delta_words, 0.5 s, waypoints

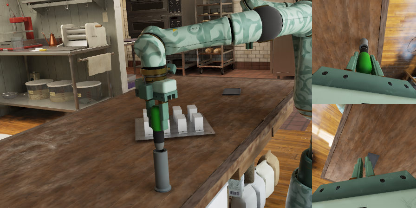R 463 205 1844, 0 100 0, -97 0 -23, 9. L -14 286 903, 1 100 1, 69 0 -72, 34. Base. Camera 476, -2 25 97, 100 7 0

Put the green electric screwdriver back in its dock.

R right 0 open 1 L down 11 away 1 tipaway 0 close 33
